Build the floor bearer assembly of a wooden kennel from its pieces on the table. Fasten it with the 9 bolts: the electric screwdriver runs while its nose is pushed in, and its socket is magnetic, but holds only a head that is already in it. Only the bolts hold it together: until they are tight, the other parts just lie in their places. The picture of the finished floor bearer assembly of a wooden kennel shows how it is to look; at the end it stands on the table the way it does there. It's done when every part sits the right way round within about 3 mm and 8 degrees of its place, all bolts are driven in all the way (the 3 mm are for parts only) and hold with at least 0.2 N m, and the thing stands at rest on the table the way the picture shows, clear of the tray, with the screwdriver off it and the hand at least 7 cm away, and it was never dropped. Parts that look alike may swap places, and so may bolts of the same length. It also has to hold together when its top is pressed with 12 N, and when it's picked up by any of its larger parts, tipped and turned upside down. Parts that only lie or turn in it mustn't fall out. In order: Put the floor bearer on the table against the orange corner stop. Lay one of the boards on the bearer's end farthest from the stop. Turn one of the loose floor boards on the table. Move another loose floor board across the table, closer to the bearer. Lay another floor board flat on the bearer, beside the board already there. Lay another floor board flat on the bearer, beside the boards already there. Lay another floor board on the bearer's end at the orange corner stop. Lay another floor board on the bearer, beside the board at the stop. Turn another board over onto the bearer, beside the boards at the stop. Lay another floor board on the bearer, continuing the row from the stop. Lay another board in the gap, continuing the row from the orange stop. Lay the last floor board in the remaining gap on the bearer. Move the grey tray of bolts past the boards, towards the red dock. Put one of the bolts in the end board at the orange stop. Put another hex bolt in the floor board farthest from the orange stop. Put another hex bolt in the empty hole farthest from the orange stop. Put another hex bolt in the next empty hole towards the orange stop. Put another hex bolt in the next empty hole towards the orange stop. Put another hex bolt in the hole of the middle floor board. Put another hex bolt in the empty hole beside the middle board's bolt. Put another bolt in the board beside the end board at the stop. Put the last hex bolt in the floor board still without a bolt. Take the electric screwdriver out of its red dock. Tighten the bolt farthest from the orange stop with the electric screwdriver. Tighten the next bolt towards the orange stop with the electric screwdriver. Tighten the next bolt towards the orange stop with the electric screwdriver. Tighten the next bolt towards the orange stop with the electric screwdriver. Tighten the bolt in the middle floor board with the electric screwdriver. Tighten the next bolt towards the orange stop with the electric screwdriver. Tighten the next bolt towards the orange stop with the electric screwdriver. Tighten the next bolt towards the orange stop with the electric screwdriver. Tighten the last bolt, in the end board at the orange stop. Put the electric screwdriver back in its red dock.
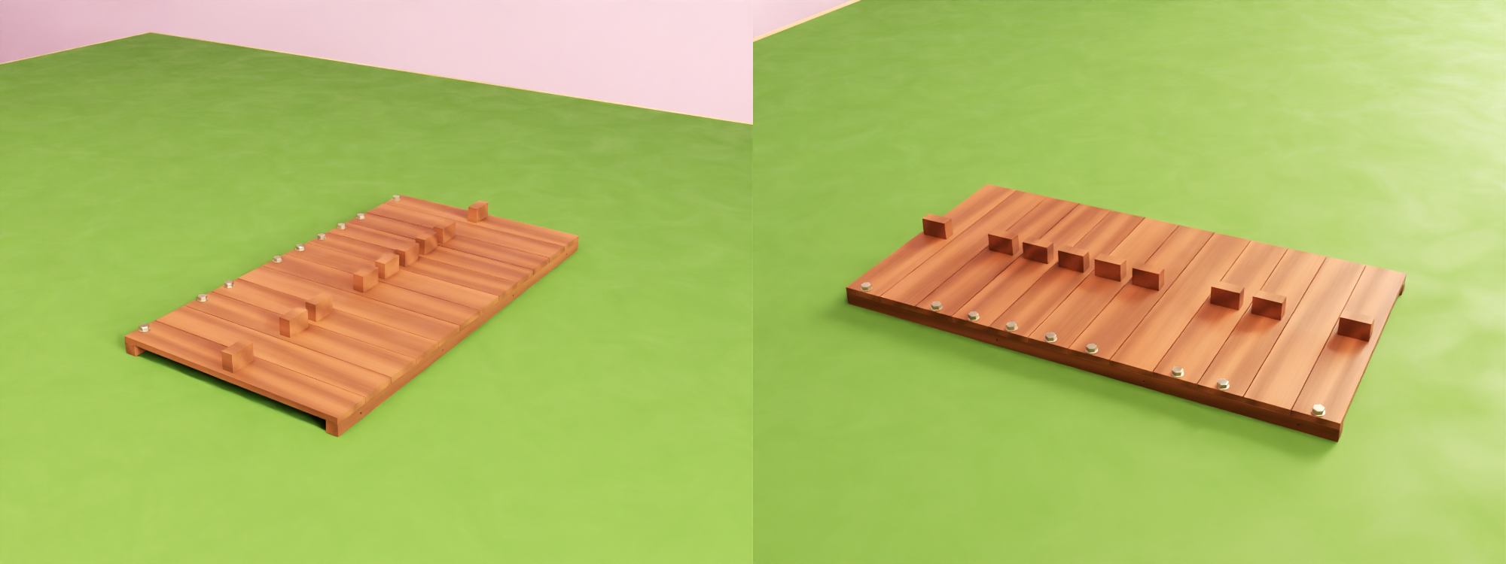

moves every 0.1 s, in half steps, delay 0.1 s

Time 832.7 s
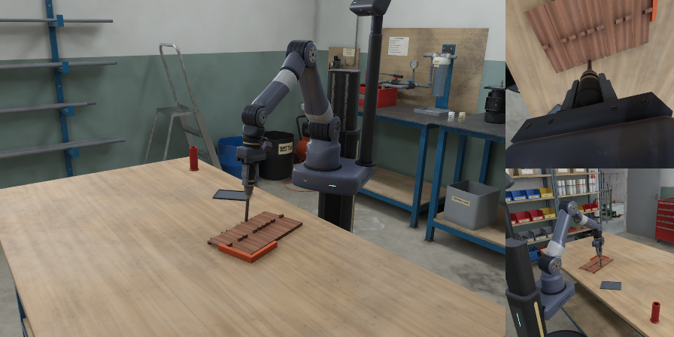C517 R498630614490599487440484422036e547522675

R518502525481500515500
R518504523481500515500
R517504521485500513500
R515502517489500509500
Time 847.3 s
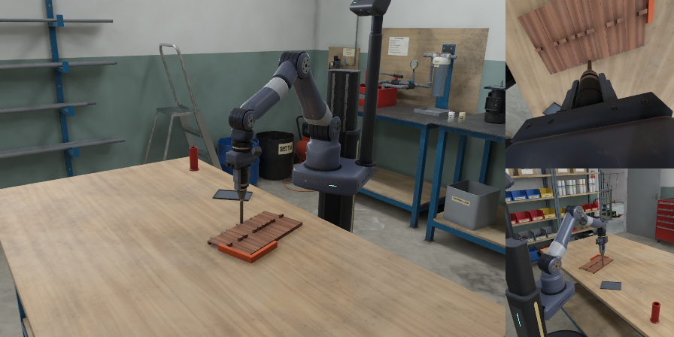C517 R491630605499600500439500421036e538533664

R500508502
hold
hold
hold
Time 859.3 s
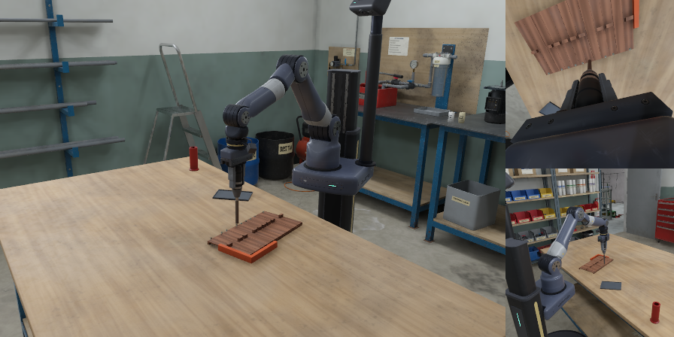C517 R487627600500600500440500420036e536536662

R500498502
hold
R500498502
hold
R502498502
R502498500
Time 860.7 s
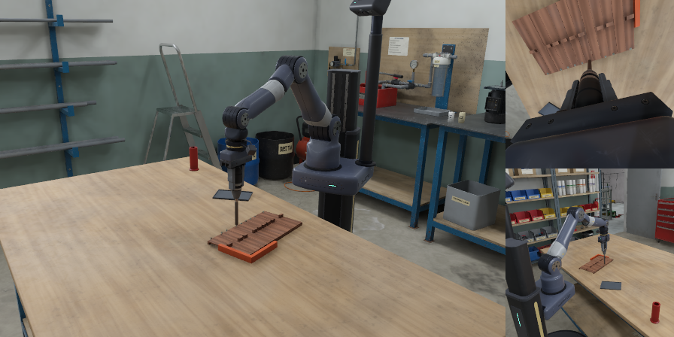C517 R487628600500600500440500420036e535537661

R500508502500500500500
R500508502
R500510502
R502510502
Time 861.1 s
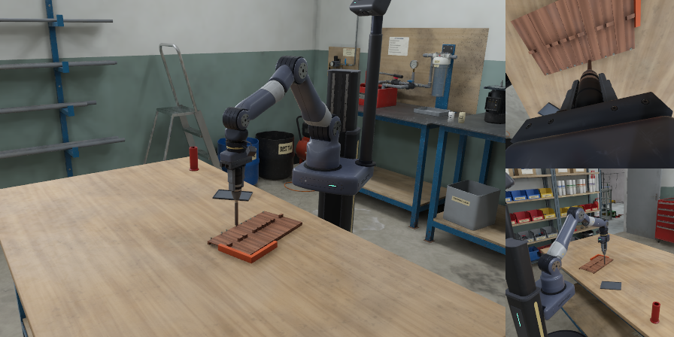C517 R486629600500600500440500420036e535537661

hold
hold
R500508502500500500500
hold
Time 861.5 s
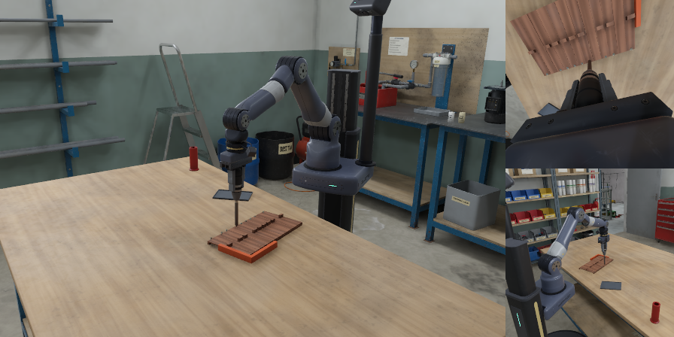C517 R487629600499600500440500420036e535538661

hold
R502508502
hold
R502508502
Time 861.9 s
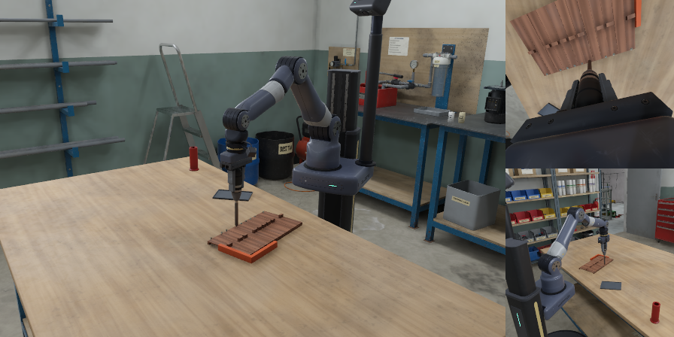C517 R487629600499600500440500420036e535538661

hold
R500510502
hold
hold
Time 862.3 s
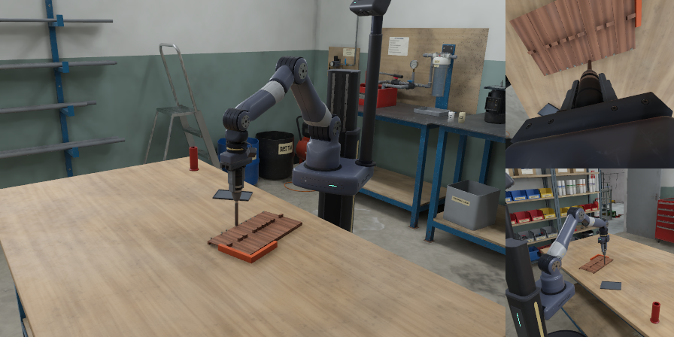C517 R487629600499600500440500420036e535538660

hold
R502510504
hold
R500508502
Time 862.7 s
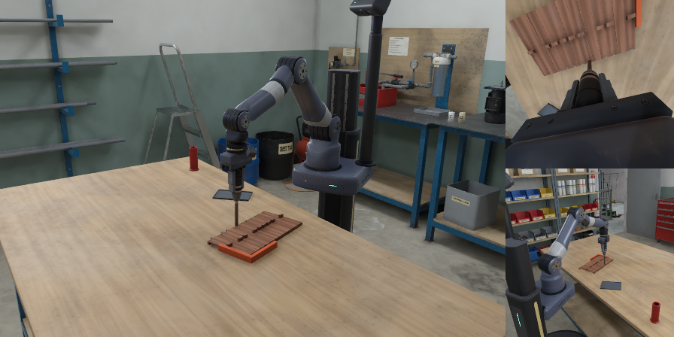C517 R487630600499600500440499420036e535537661

hold
R500510502
hold
hold
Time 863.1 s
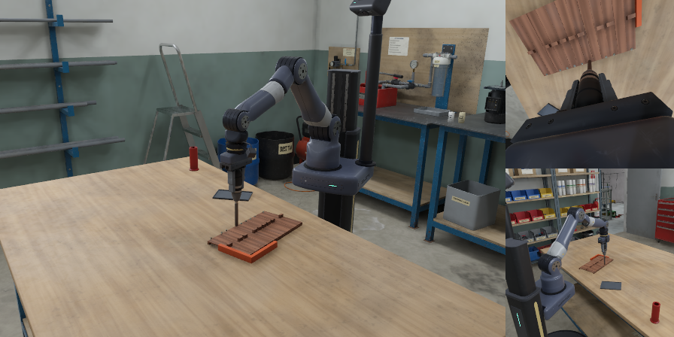C517 R487630600499600500440500420036e535538660

hold
hold
hold
hold
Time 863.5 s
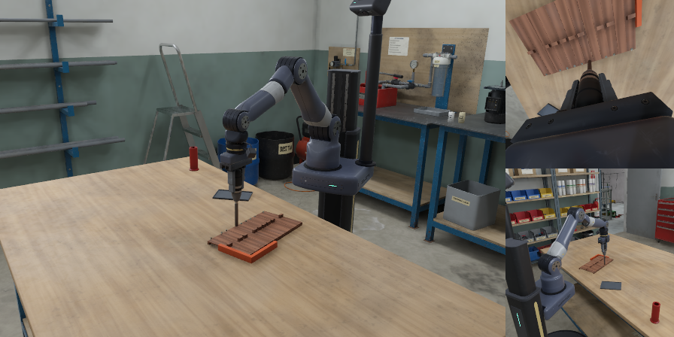C517 R487630600499600500440500420036e535538660

hold
hold
R500508502
hold
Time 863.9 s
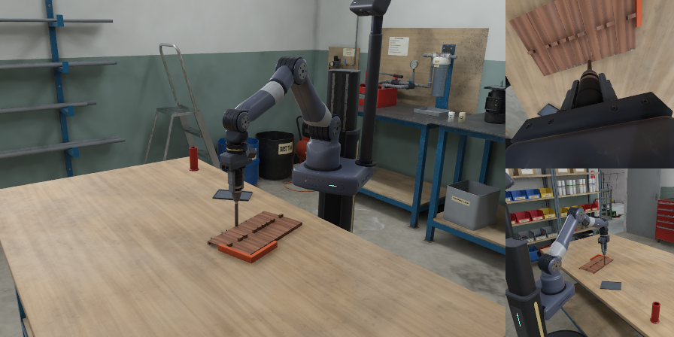C517 R487630600500600500440500420036e535538660

hold
hold
hold
hold
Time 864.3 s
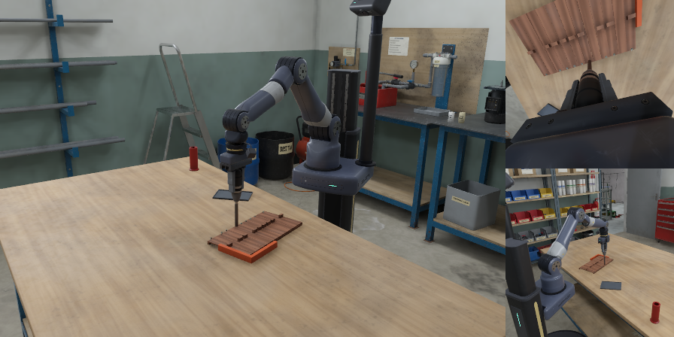C517 R486630600500600500440500420036e535538660

hold
hold
hold
hold
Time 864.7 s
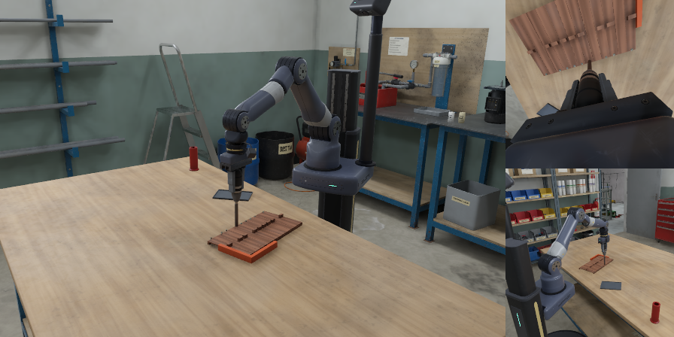C517 R486630600500600500440500420036e535538660

hold
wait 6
R502502502
R502498502
R502498504498500502500
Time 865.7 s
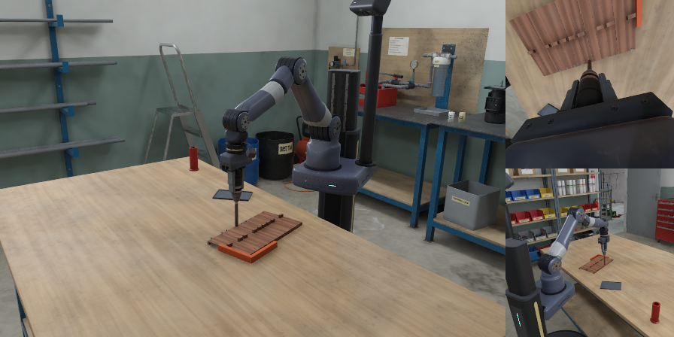C517 R487630600499600500440500420036e535538661

R505498510494500504500
R509498515489500509500
R513498519485500513500
R516500523481500515500
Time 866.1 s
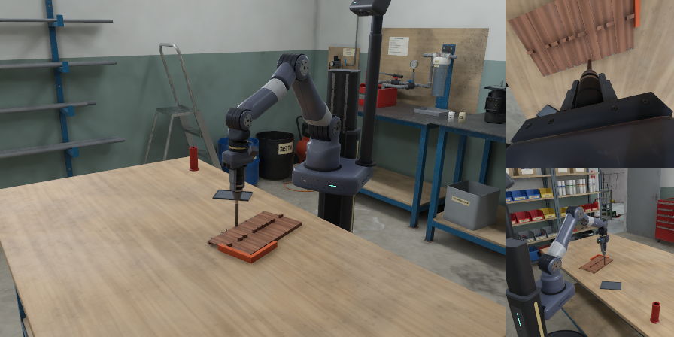C517 R488629602495600494440492420036e539532666

R518502525479500515500
R518504525479500515500
R518504523481500515500
R517506521483500513500
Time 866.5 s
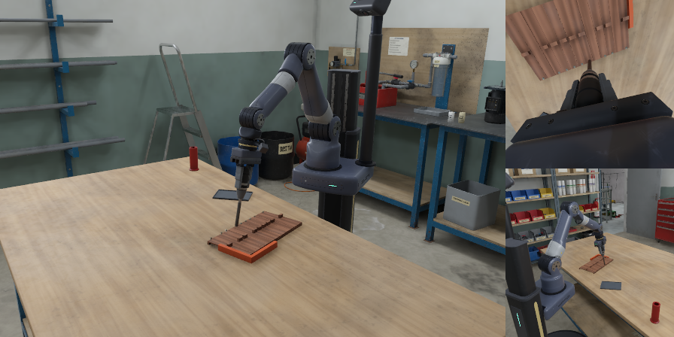C517 R492630607483596478442472423036e546524674

R515506519487500511500
R511504513488500507500
R507500510494500504500
hold
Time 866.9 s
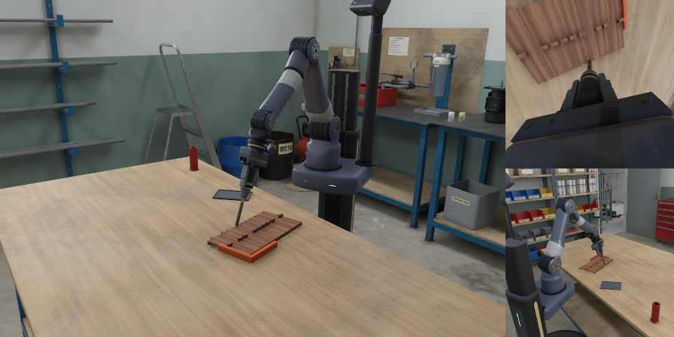C517 R495632610475591468445460427036e548521678

R502494502
R498492498502500498500
R493486492506500496500
R485480479511500491500
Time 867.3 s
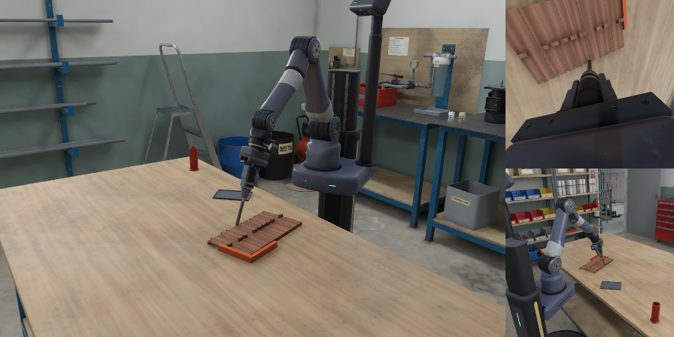C517 R495631610476592470444461427036e548521677

R476478467517500487500
R471482460519500485500
R471486456519500485500
R473488456517500485500
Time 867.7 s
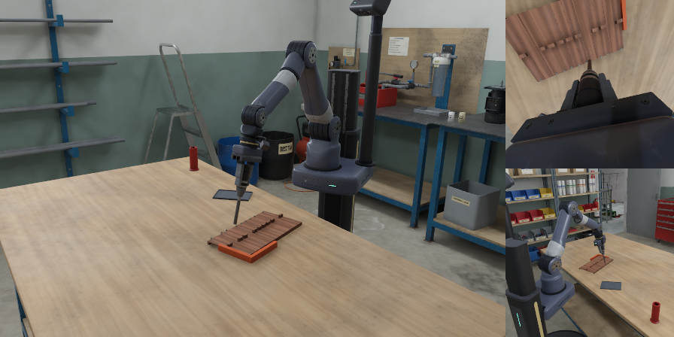C517 R489627602486597482441477422035e542528668

R473490460515500487500
R476492464513500489500
R478494465511500491500
R480494469510500493500
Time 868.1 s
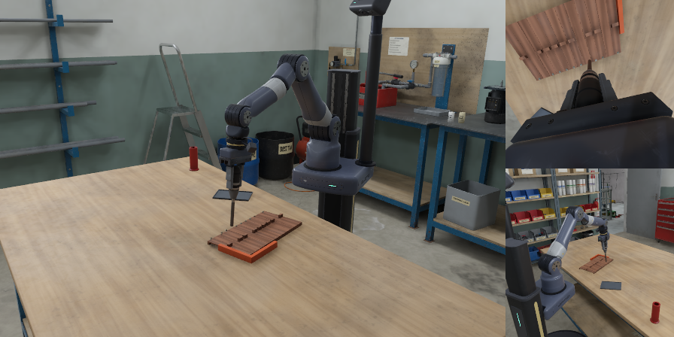C517 R484626593496600495440493420036e534540658

R484496475506500496500
R489498481504500496500
R493498486
R498498494502500498500
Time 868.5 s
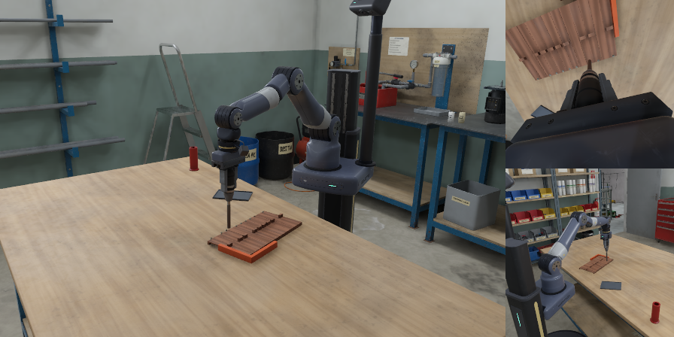C517 R480626588500600499440499420036e531548653

R500496500500500500500
hold
hold
hold
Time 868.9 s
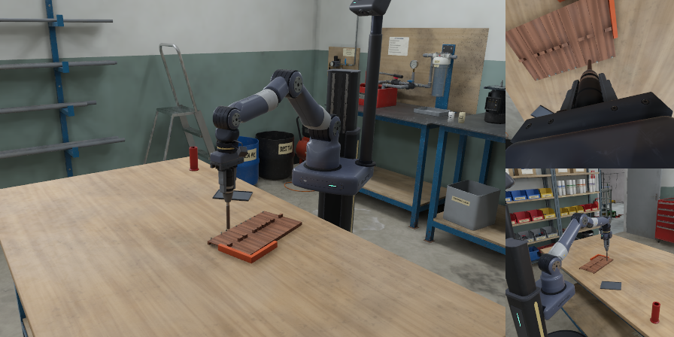C517 R480626587500600500440500420036e531548653

hold
hold
hold
hold
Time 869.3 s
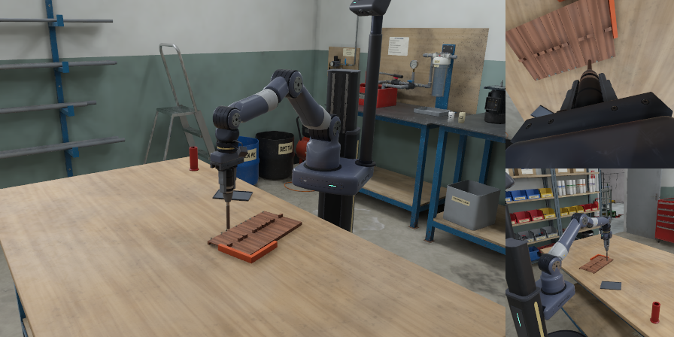C517 R480626587500600500440500420036e531548653

hold
hold
hold
hold
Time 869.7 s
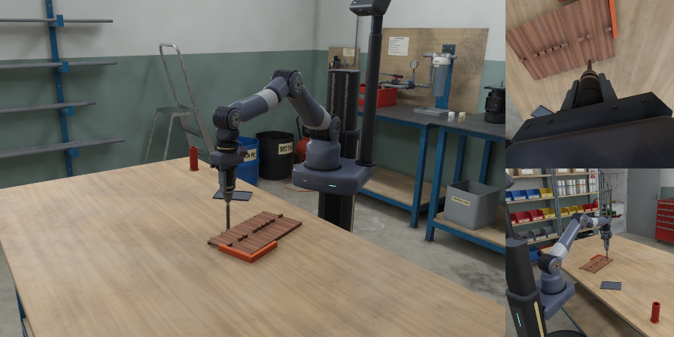C517 R480626587500600500440500420036e531548653

hold
hold
hold
hold
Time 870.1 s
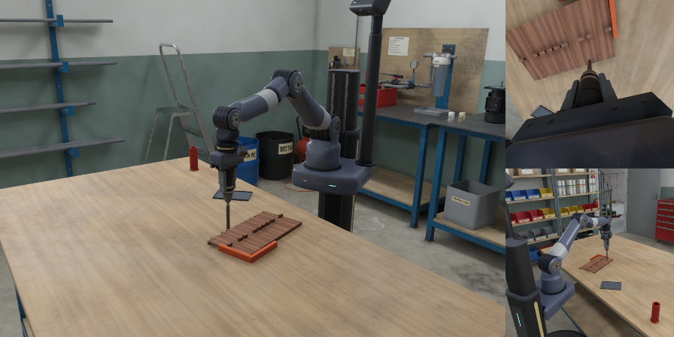C517 R480626587500600500440500420036e531548653

hold
hold
hold
hold
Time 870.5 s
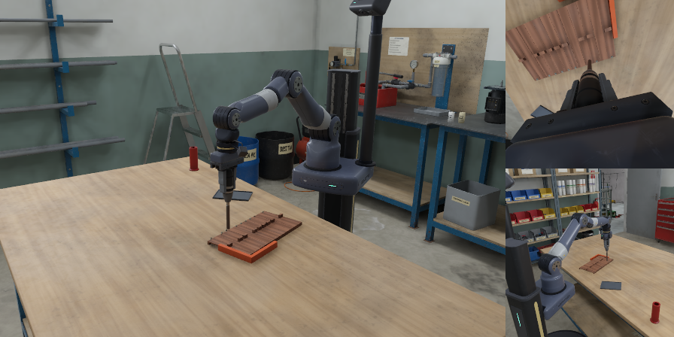C517 R480626587500600500440500420036e531548653

hold
hold
hold
hold
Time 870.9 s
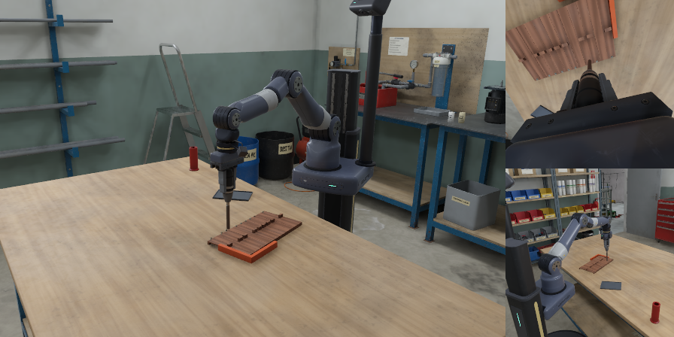C517 R480626587500600500440500420036e531548653

hold
hold
hold
hold
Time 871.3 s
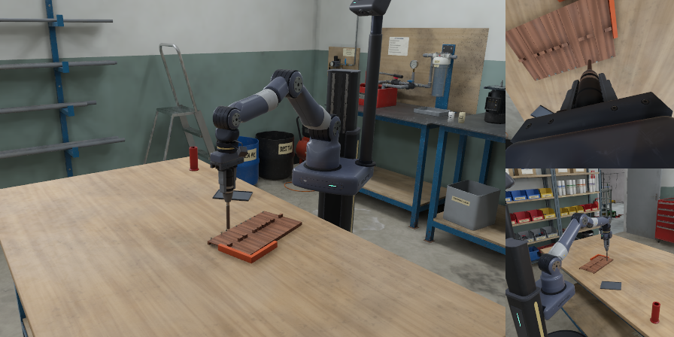C517 R480626587500600500440500420036e531548653

hold
hold
hold
hold
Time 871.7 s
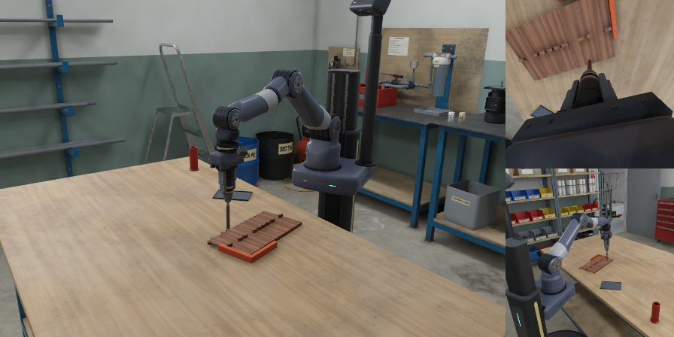C517 R480626587500600500440500420036e531548653

hold
hold
hold
hold
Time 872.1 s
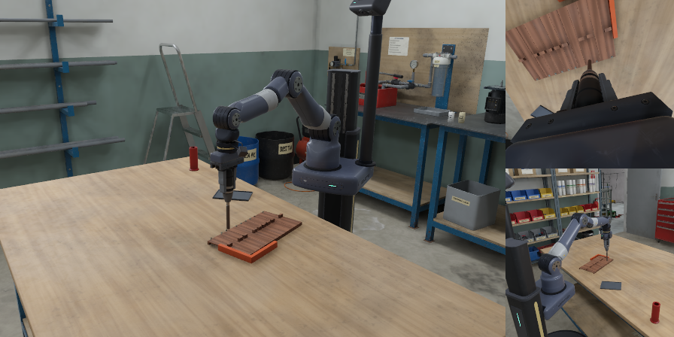C517 R480626587500600500440500420036e531548653

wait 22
R496498506
R493498510
R493500510
R497500508
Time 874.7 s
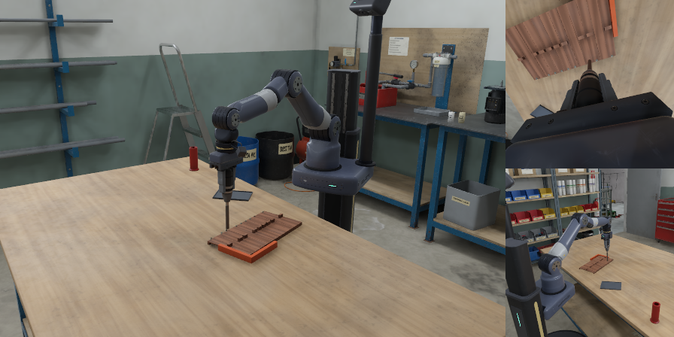C517 R479626588500600500440500420036e530548654

R498502506
R498500504502500502500
R500500502
R502500502
